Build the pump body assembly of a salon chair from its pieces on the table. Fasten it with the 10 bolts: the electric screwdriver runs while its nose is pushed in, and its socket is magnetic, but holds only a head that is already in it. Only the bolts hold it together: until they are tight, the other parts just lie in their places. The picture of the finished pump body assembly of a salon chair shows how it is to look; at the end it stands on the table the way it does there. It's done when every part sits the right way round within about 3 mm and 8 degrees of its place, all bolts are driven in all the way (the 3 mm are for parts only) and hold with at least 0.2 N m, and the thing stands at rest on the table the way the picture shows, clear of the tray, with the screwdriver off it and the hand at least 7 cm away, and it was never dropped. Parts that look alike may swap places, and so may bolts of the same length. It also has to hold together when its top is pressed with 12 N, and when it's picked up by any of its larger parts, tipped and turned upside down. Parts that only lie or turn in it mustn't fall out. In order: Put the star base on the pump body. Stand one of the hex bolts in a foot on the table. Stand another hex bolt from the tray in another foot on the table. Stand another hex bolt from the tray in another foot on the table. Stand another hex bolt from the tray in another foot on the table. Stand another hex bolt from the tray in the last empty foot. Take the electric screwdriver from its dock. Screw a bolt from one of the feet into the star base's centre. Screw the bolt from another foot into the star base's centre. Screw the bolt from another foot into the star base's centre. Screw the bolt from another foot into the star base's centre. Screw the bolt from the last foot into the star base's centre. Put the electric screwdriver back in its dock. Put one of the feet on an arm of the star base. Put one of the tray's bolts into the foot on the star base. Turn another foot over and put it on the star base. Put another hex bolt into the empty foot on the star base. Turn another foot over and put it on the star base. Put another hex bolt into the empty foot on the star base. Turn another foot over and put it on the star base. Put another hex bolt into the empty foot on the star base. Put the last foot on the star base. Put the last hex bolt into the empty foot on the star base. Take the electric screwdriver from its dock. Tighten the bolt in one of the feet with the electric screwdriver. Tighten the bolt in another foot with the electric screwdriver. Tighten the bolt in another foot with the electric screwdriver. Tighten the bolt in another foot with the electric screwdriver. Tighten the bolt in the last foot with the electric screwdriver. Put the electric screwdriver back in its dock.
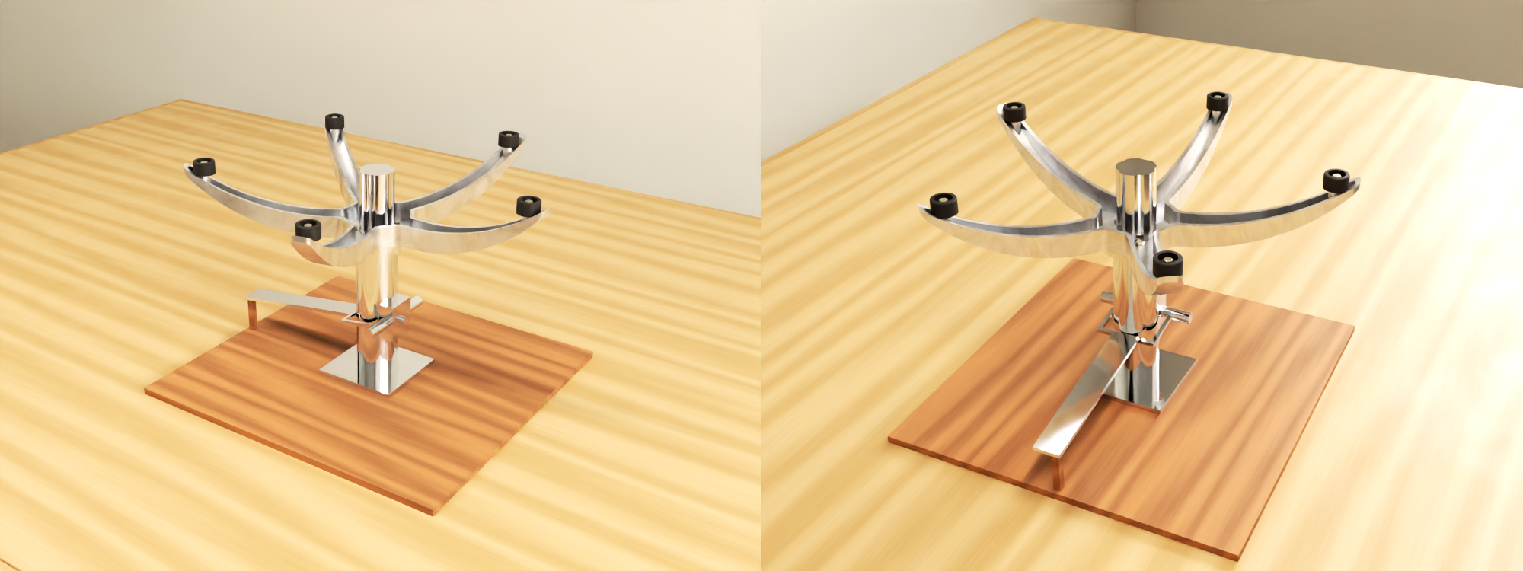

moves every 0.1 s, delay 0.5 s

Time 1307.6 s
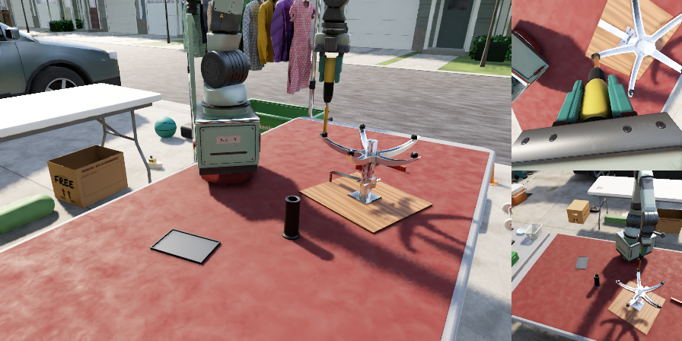C523 R554544528500600499595500468034e486448551

hold
hold
hold
R501499500
hold
R501499500
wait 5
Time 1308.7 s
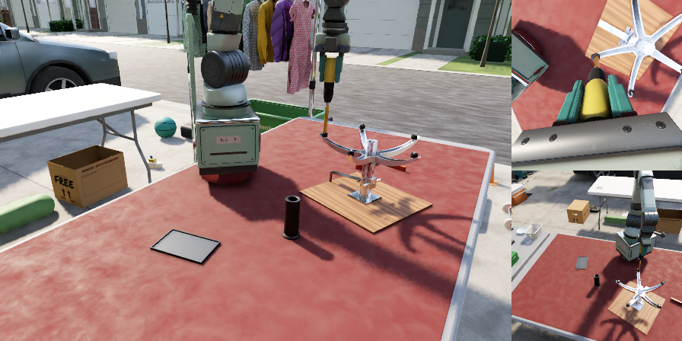C523 R555544528500600499595500468035e486448551

hold
hold
hold
R500500500
R500502500
R499504500
R499504500
R499504500
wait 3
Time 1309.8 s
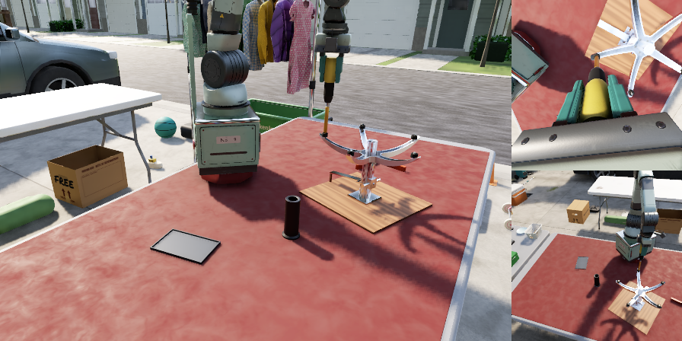C523 R555544528500600499595500468035e486448550

hold
hold
R499503500
hold
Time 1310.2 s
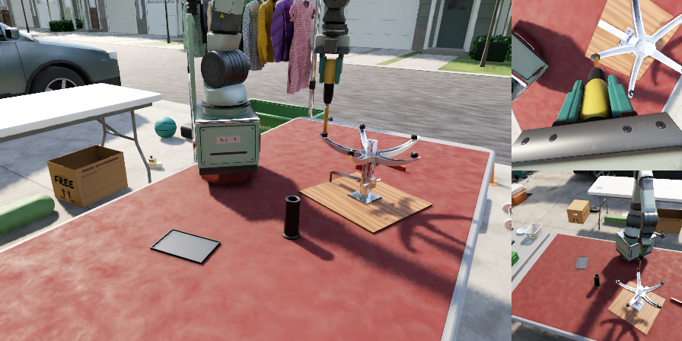C523 R555545528500600499595500468034e486448550

hold
R500503500
hold
hold
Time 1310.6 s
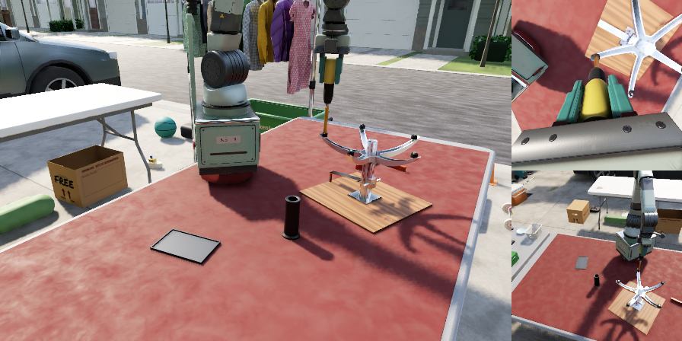C523 R555545528500600499595500468034e486448550

R499503500
hold
R499503500
R500503500
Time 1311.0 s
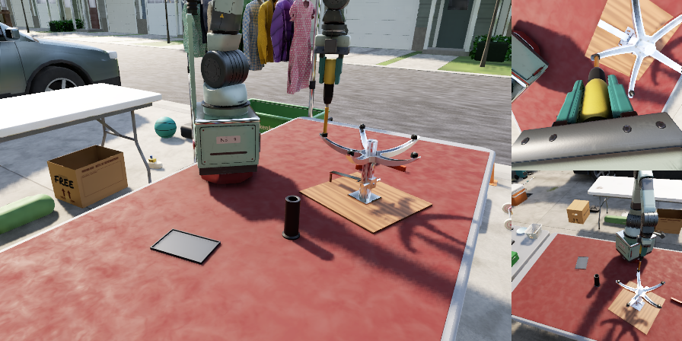C523 R555545528500600499595500468034e486448550

hold
R500503500
hold
R499504500
